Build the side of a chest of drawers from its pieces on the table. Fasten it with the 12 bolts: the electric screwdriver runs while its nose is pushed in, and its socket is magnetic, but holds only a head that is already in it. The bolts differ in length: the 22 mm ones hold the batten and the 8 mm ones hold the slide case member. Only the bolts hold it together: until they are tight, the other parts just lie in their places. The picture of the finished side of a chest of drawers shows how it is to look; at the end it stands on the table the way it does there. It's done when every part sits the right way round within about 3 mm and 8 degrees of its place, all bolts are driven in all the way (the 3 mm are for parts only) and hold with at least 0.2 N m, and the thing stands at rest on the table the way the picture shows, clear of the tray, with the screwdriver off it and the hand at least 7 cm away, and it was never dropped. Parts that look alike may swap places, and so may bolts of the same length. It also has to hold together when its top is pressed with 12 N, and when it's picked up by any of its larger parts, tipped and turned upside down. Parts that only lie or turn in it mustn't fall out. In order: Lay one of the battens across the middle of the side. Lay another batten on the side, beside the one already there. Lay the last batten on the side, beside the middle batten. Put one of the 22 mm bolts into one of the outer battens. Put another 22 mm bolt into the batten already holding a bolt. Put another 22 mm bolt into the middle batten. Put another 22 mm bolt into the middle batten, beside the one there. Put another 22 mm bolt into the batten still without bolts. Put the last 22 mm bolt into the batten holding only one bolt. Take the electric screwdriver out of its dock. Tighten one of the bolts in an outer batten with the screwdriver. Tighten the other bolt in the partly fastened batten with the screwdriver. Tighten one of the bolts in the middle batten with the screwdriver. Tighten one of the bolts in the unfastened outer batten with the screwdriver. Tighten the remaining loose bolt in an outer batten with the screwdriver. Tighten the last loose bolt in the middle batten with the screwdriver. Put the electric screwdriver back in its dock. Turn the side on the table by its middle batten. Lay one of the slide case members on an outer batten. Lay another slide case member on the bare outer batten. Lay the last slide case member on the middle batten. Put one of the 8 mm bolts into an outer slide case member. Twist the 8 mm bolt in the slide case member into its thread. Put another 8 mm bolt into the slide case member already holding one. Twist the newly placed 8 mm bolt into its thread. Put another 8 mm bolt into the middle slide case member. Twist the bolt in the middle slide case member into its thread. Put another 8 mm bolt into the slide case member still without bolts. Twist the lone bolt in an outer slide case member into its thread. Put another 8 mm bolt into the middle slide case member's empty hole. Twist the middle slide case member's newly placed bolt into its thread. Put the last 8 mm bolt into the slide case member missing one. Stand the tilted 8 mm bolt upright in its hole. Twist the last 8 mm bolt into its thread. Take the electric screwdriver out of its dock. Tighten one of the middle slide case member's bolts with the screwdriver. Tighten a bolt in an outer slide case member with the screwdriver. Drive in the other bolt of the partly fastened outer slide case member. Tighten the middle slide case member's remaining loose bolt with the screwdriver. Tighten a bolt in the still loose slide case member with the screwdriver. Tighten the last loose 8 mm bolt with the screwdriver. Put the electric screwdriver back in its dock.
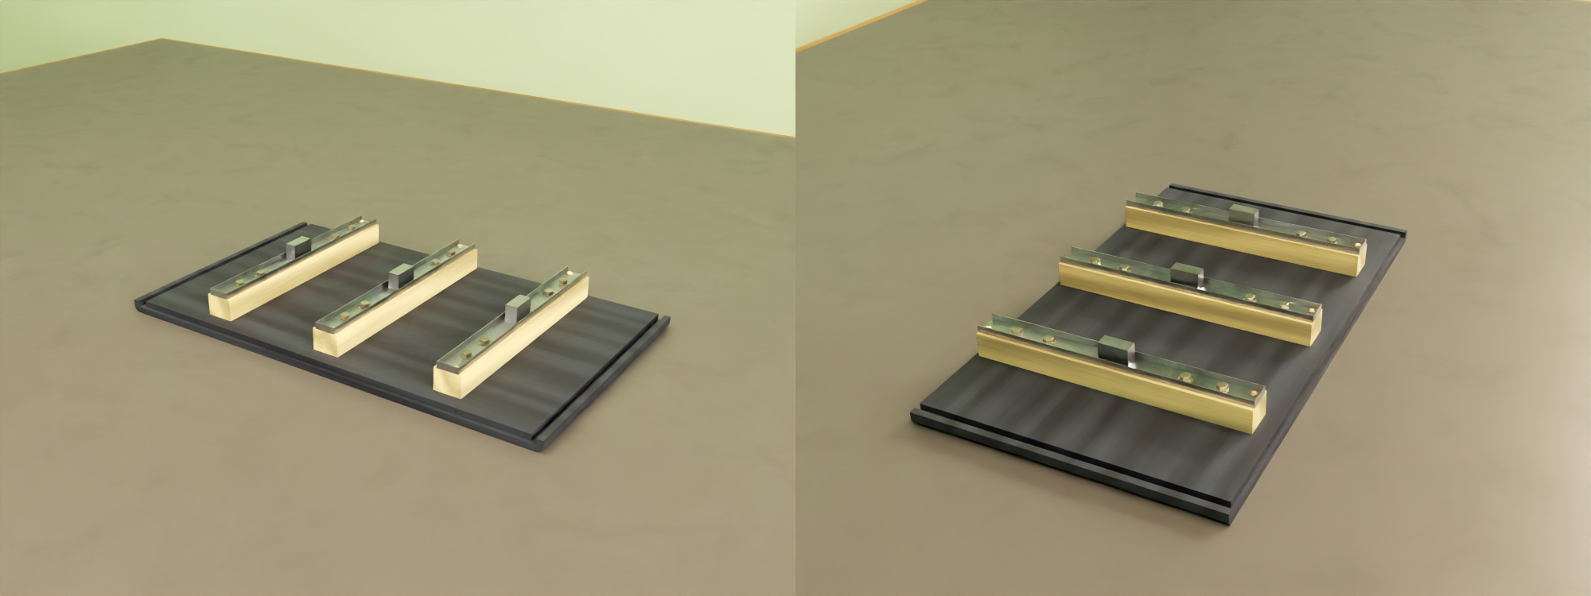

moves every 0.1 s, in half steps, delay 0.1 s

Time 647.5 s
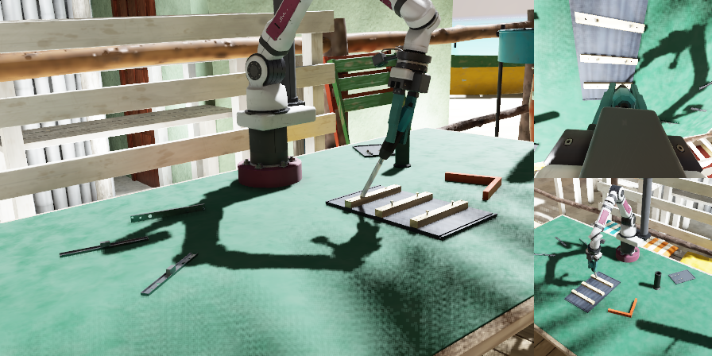C515 R565561537478597491425477438027

R505482493497500494500
R502468484495500487500
R497460474491500477500
R493458469488500467500
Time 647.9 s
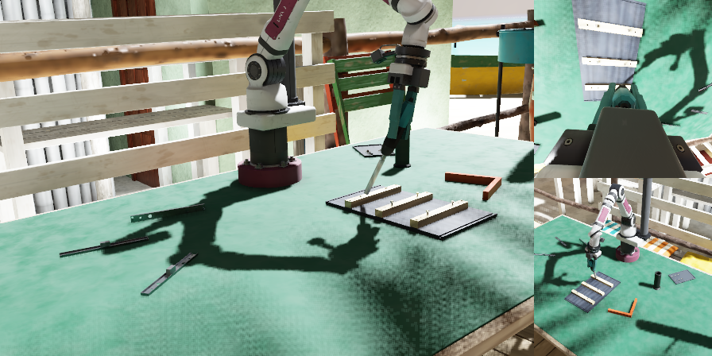C515 R566559536482598489424479438027

R492462465486500461500
R494472464484502463500
R495484468483502470500
R498496478488500479500
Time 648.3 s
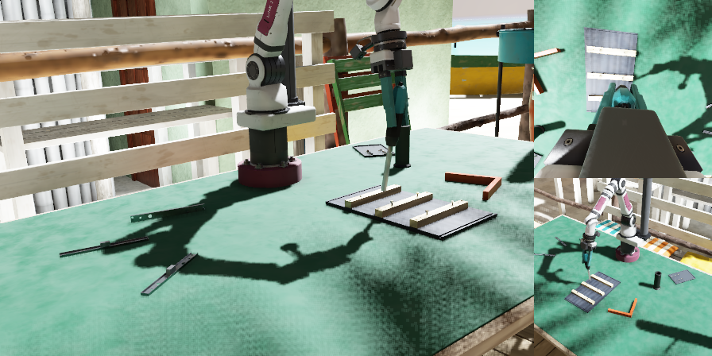C515 R565551529508598480421494439027

R499506490493500491500
R500510496
hold
R498500500500500498500
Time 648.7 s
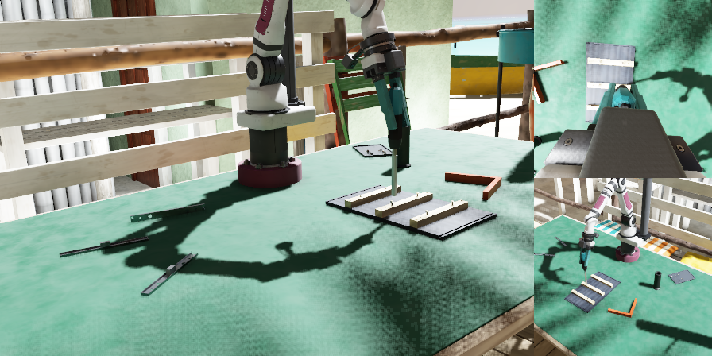C515 R565552525520594473420499440027

hold
hold
hold
hold
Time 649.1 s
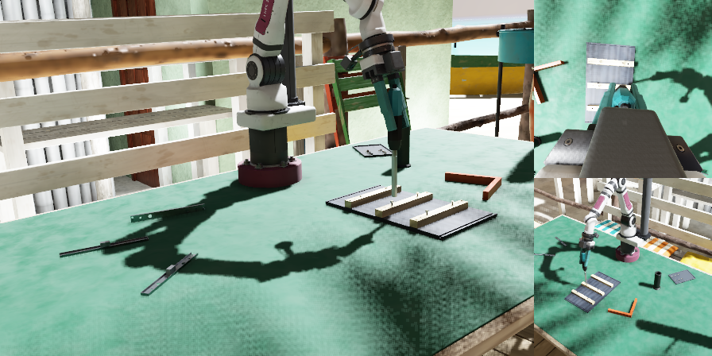C515 R564552525521594472420500440027

hold
hold
hold
hold
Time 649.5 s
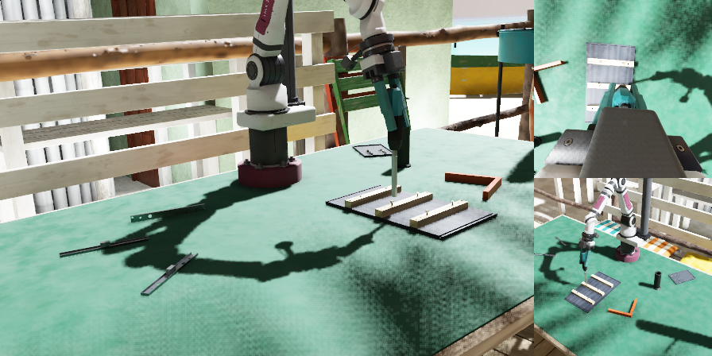C515 R564552525520594472420500440027

hold
hold
hold
hold
